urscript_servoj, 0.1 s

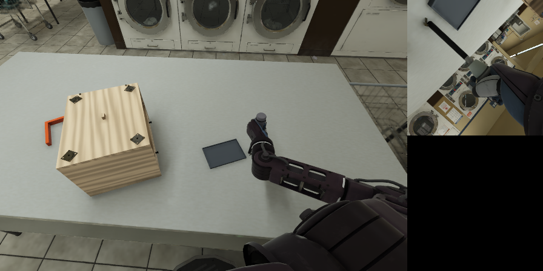R joints -12 57 -20 117 -39 -66 5, 427 -424 139, 33 -94 -9, 93 34 -14, 0, tips 30 53 86, 17 30 59, 5 29 59, -8 26 55, -18 25 53. Torso joints 679. Base. Head -26 51. Camera 118 -36 634, 56 -27 -78, -44 -90 0
servoj([-0.2058, 1.0012, -0.3577, 2.0430, -0.6823, -1.1579, 0.0790])
rq_move(255)
set_thumb([0.030, 0.053, 0.086])
set_index([0.017, 0.030, 0.059])
set_middle([0.005, 0.029, 0.059])
set_ring([-0.008, 0.026, 0.055])
set_little([-0.018, 0.025, 0.053])
set_torso([0.679])
set_base([0.000, 0.000, 0.0000])
set_head([-0.4503, 0.8972])

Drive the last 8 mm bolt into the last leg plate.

servoj([-0.2145, 1.0083, -0.3510, 2.0471, -0.6769, -1.1572, 0.0853])
set_thumb([0.028, 0.056, 0.085])
set_index([0.018, 0.039, 0.046])
set_middle([0.004, 0.039, 0.051])
set_ring([-0.009, 0.036, 0.045])
set_little([-0.018, 0.033, 0.040])
set_base([0.000, 0.000, 0.0002])
set_head([-0.4484, 0.8970])
